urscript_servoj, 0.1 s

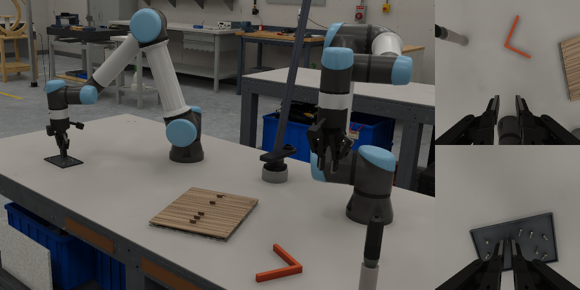R joints -54 19 117 134 92 141, 454 -747 37, -6 0 -100, 25 97 -1, 10. L joints -25 -25 120 96 90 -25, 399 432 271, 1 1 -100, 0 -100 -1, 28. Camera 1555 1042 698, -72 -62 -29, -66 75 3
servoj([-0.9343, 0.3289, 2.0499, 2.3347, 1.6065, 2.4643]) # right
rq_move(225) # right
servoj([-0.4319, -0.4336, 2.1008, 1.6706, 1.5730, -0.4327]) # left
rq_move(172) # left

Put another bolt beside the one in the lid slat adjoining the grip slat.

servoj([-0.9324, 0.3452, 2.0528, 2.3561, 1.6049, 2.4658]) # right
servoj([-0.4329, -0.4340, 2.1010, 1.6706, 1.5721, -0.4336]) # left
